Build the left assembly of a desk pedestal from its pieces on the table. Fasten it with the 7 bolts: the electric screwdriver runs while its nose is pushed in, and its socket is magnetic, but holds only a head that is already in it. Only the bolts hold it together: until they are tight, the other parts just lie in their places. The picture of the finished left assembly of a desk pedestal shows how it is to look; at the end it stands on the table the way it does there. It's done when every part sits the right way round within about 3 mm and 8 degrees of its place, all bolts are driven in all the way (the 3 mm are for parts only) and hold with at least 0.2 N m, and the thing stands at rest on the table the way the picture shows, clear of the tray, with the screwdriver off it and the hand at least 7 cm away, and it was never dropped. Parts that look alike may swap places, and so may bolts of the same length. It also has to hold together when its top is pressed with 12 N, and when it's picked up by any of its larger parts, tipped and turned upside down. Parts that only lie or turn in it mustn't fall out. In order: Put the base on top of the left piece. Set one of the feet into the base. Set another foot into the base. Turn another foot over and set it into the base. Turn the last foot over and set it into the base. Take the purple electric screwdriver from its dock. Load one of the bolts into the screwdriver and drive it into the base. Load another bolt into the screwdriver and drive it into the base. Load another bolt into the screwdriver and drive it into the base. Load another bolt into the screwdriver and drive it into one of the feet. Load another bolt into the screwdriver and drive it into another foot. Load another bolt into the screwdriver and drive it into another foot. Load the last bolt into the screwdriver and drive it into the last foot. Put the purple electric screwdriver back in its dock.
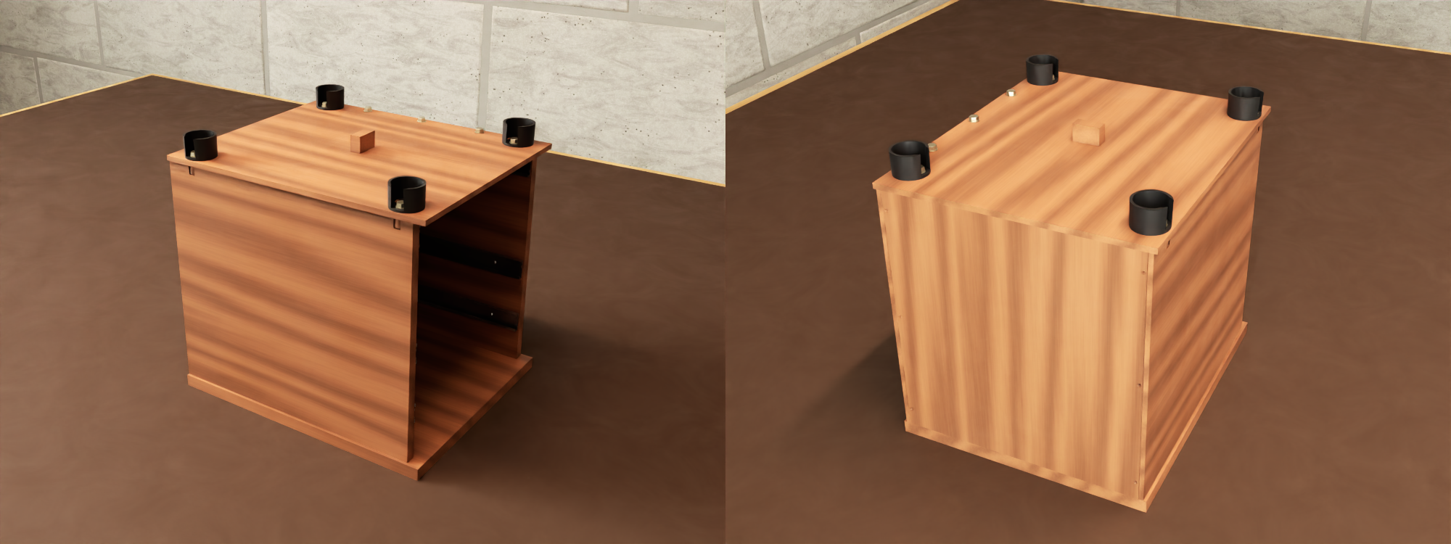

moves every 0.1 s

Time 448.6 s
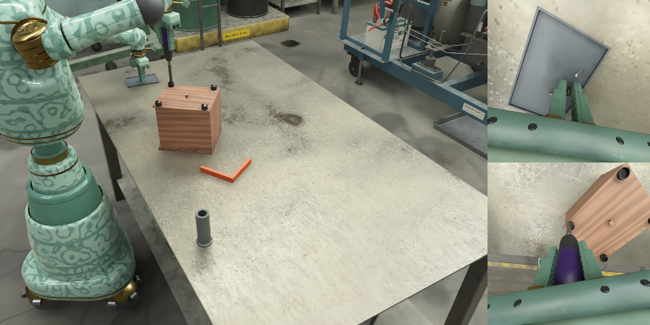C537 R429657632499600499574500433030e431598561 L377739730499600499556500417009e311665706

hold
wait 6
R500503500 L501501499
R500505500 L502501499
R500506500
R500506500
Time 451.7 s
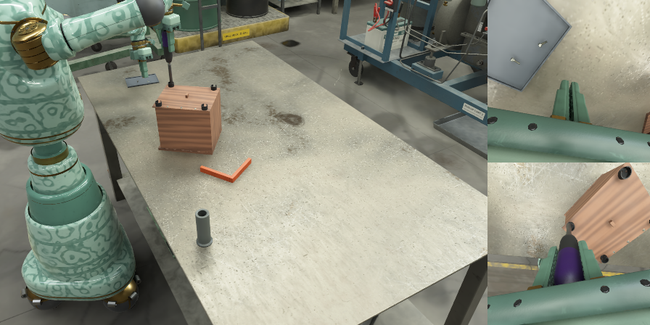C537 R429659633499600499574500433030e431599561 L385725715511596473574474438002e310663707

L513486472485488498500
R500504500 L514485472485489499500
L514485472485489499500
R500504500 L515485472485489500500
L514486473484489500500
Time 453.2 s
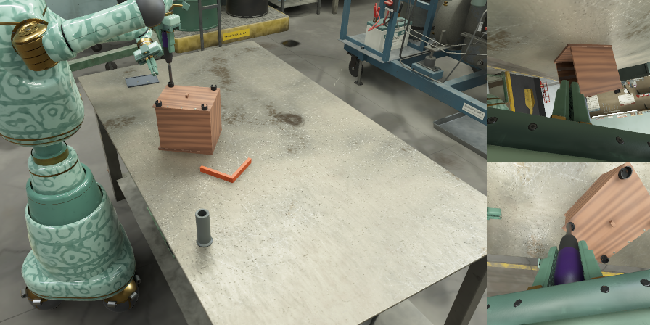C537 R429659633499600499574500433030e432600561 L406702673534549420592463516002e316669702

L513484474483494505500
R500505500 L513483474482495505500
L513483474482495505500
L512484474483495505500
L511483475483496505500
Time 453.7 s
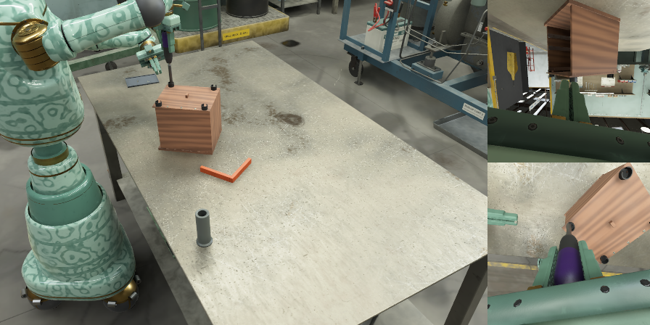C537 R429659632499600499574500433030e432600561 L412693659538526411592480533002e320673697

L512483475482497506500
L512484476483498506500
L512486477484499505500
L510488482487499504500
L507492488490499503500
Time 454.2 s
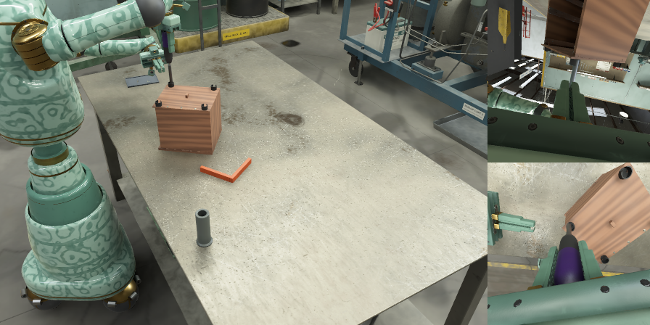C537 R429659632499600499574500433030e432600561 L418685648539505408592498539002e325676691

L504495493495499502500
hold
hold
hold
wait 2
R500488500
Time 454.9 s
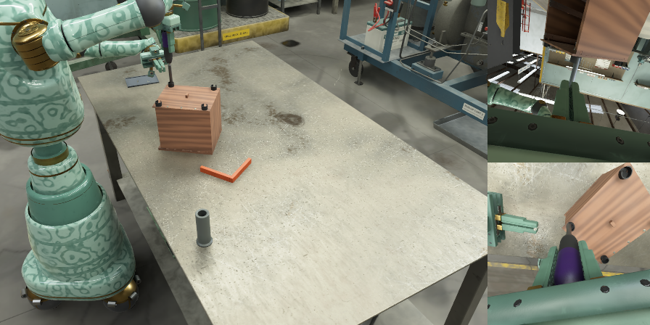C537 R429659632499600499574500433030e432600561 L419685647540503408592500540002e325677690

R500459500
R499449500
R498466500
hold
hold
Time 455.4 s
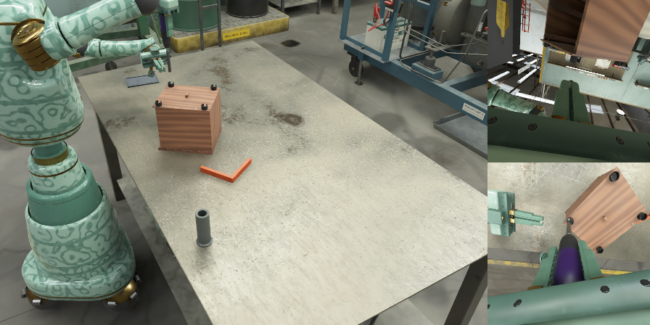C537 R429645633499600499574500433030e429591561 L419685647540503408592500540002e325677690

hold
hold
hold
hold
hold
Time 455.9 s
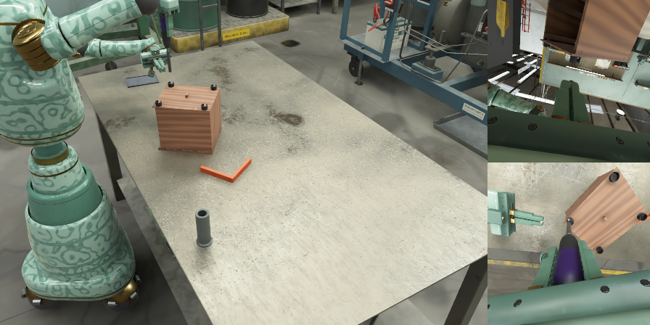C537 R429645633499600499574500433030e429591561 L419685647540503408592500540002e325677690

hold
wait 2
R499499500
R496498506500498500500
R493496513500496500500
R489494521500494500500
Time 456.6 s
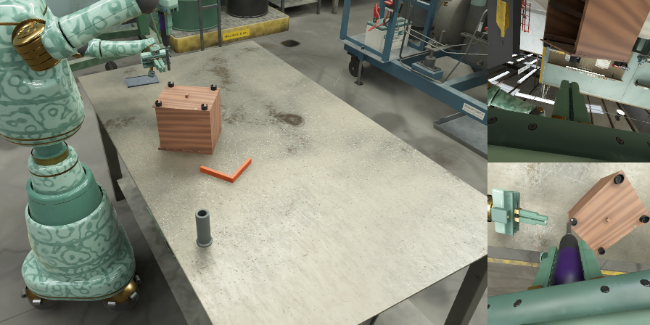C537 R427644636499600499576500436030e428591563 L419685647540503408592500540002e325677690

R486493526500493500500
R485494528501493500500
R485494527501493499500
R488494521501494499500
R491495514501496500500
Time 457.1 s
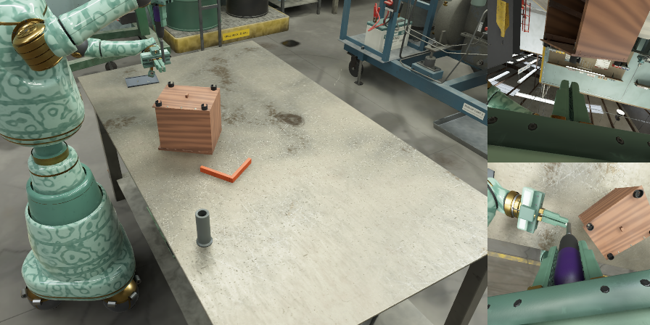C537 R420641649500600499584500445030e422591577 L419685647540503408592500540002e325677690

R496497507500498500500
R499499502500499500500
hold
R499499499
hold
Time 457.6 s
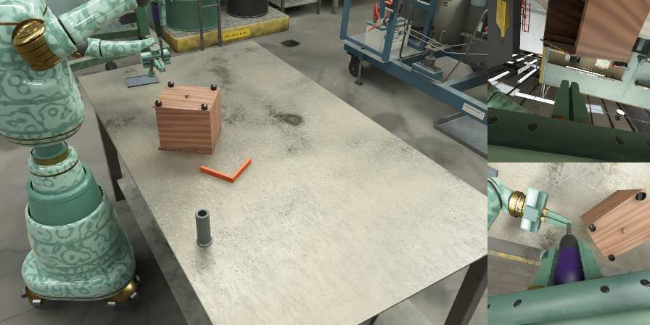C537 R420641650500600500584500446030e421591578 L419685647540503408592500540002e325677690

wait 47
L500498501
L501496502
L502494503
L502494503
L501494502
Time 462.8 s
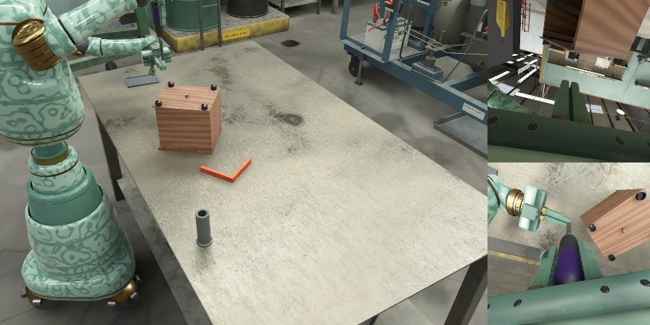C537 R420641650500600500584500446030e421591578 L420683648540503408592500540002e326676691

L501494502
L501493502
L500493501
L500493500
L500494500
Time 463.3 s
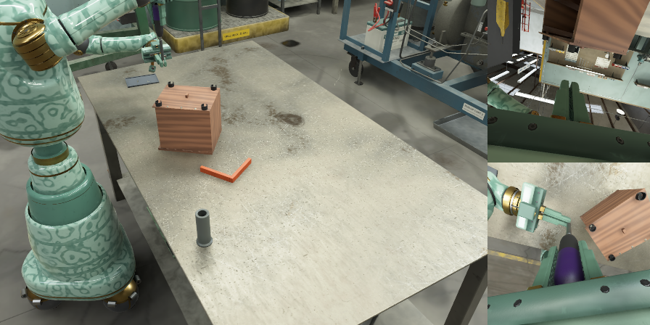C537 R420641650500600500584500446030e421591578 L420680649540503408592500540002e326675692

L500494500
L499493500
L499493500499500500509
L500492500
L500491499
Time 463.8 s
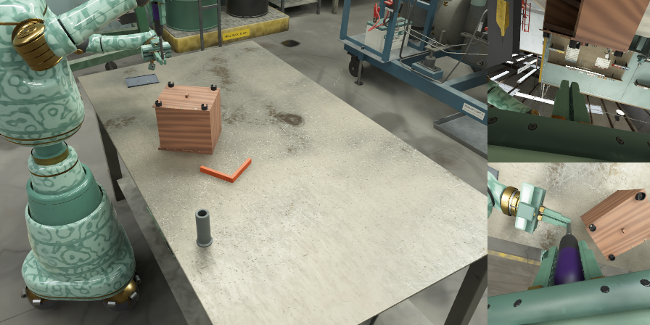C537 R420640650500600500584500446030e421591578 L420678649540503408592501540003e326674693

L500490499499500499500
R499499500 L500501500
L500503500
L499502499500500500500
L499500499
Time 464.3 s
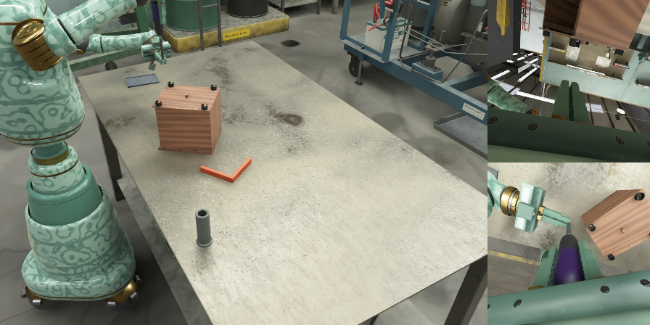C537 R420640650500600499584500446030e420591578 L420678649539503408592501539002e326674693

hold
hold
hold
hold
L500499500499500500514
L500500499499500500510
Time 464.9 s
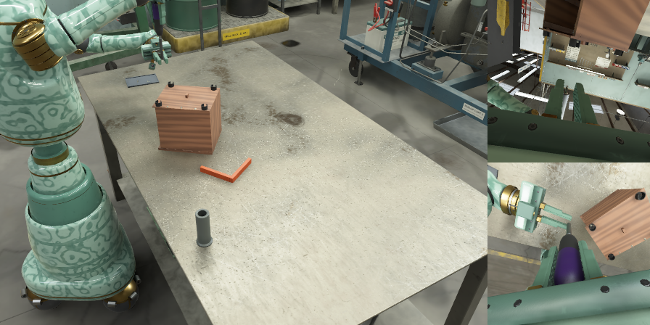C537 R420640650499600499584500446030e420591579 L420677649539502408592501539016e326674693

L499500499
R499494499 L497501505
R499488498 L493503515
R500489491500501500500 L490506522506501494500
R501497480500502500500 L488510524516502485500
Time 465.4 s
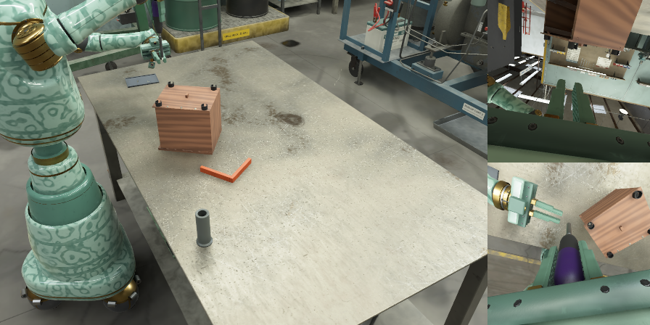C537 R420638648500600500584500445030e420589577 L417679656539505408592493539012e325673695

R502504468500503500500 L487514524523503479500
R502506461500503500500 L485517524526505477500
R501507460500503500500 L483519524526507476500
R501508460500504500500 L483519525526509476500
R502508461499504501500 L483519525526510477500
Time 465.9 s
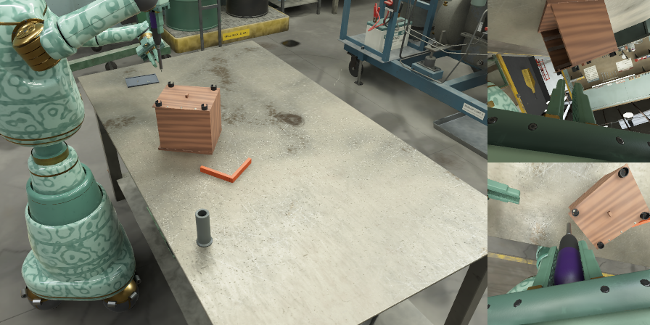C537 R421642629500600501580500440030e429588559 L409689669537531412581443514012e319671699

R503508462499503501500 L485518525526512478500
R502508462499503500500 L485518525526514479500
R503508461500504500500 L484518524526515479500
R503507461500504500500 L483517524525517480500e492500502
R502506462500503501500 L483517524525518481500
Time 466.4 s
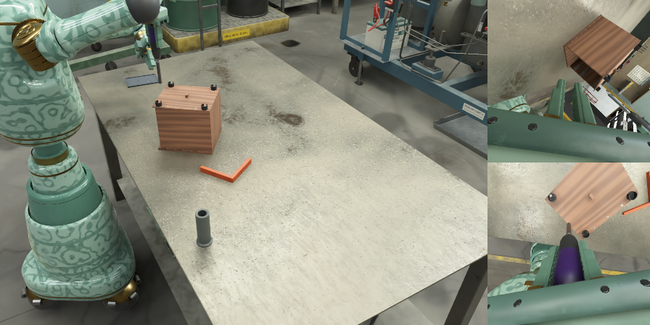C537 R423646609500600501577500436030e432590539 L401698682531556424551422463012e315670701

R502505465499503500500 L484518525524520482500
R502505470499503500500 L484518525524522483500
R501504476 L483518526523523484500
R500503482 L483518526523524485500
R500501489500501500500 L483518527523525486500
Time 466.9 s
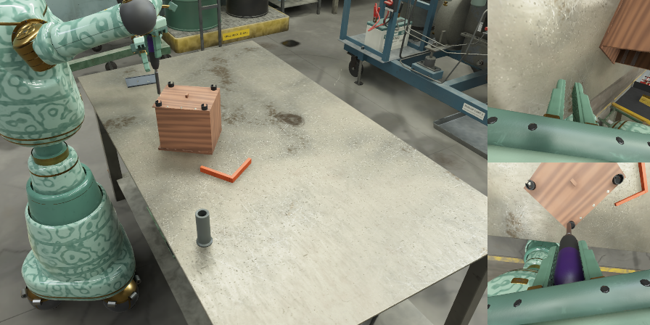C537 R423649597500600500575500433030e432592525 L393708695524577441504438422012e312670702

L483517528522526487500e495503498
L482517528521527489500
R499499500 L481517527521528490500
L481515527521529492500
L482515527520530493500
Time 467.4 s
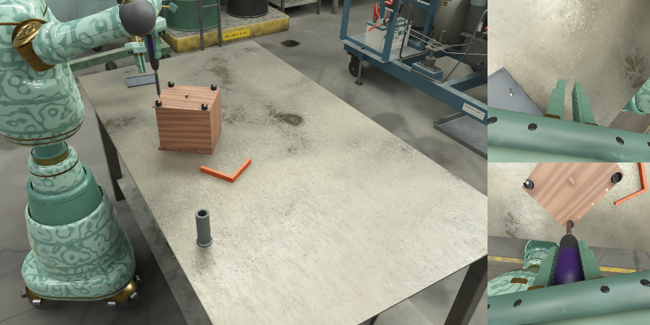C537 R423649596500600500574500433030e432592524 L383717710515592463453474416012e308671702

L483515527519531495500
L483516527518532497500e497504496
L483516527518532498500
L482517527517532499497
L483516527516531501500
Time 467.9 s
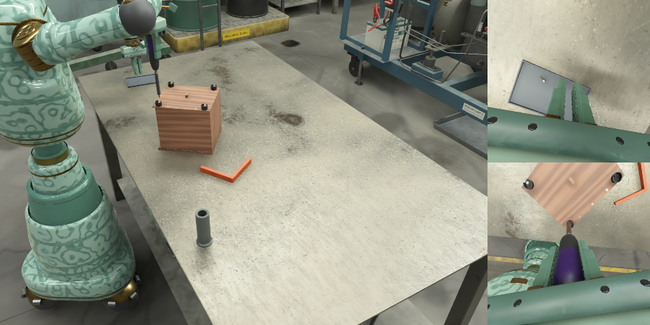C537 R423649596500600500574500433030e432592524 L374726724505599487413498452009e306672701

L485515524514530502500
L490514516511524502500
L495514507507516502500
L499510502504508501500
hold
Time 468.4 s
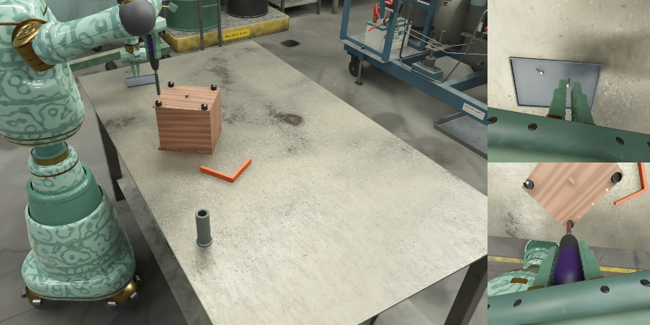C537 R423649596500600500574500433030e432592524 L371732730500600500402500481009e305673700

L500501499
hold
hold
L500499500
hold
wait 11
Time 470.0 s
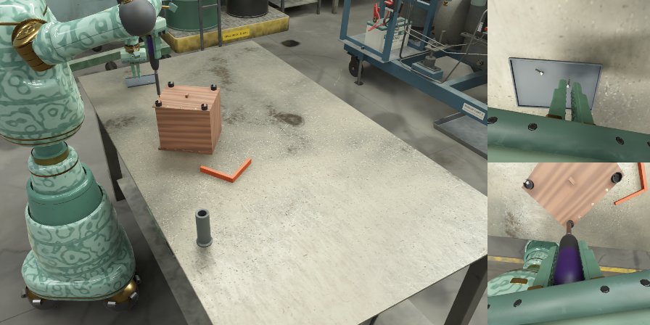C537 R423649596500600500574500433030e432592524 L371732730500600501402500481009e305673700

hold
hold
hold
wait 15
L499502500
R499500500 L499504499
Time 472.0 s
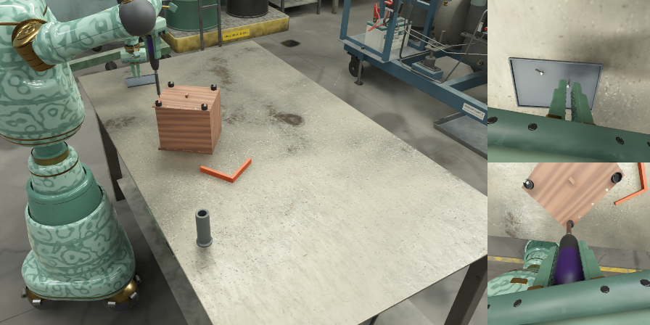C537 R423649596500600500574500433030e432592524 L371733730500600501402500481009e305673700

R499501500 L499506498
R499501499 L499506499
R499501499 L499505499
L499505499
R499501500 L500505499
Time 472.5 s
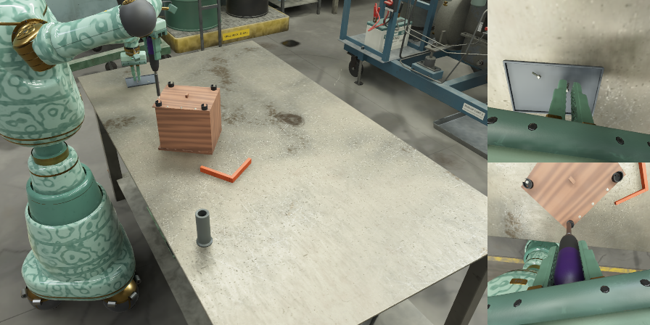C537 R423650596500600500574500433030e432593524 L370736730500600501402500481009e305674699

R499501500 L500506499
R499502499 L500505499
R499502499 L500505500
R498502499 L500504500
R498503499
